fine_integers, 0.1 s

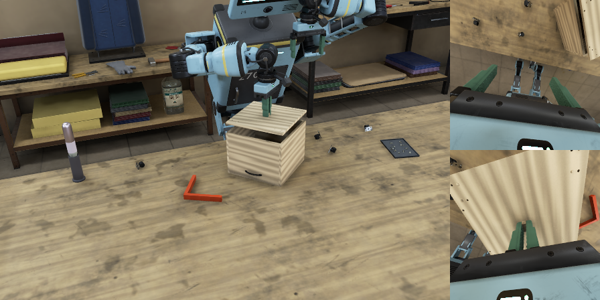R 542 -137 980, 0 -1 -100, 68 -73 0, 7. L 348 111 1115, 0 -1 -100, 0 -100 1, 110. Base. Camera 1914 -679 1622, -85 24 -47, 29 96 -5
54226,-13676,97989,29181,11486,-22,740,34837,11054,111530,31351,22,-43,11000,0,0,0

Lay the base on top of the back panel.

54265,-13812,97889,29180,11486,-21,0,34823,11058,111534,31351,23,-41,11000,18,-26,-1
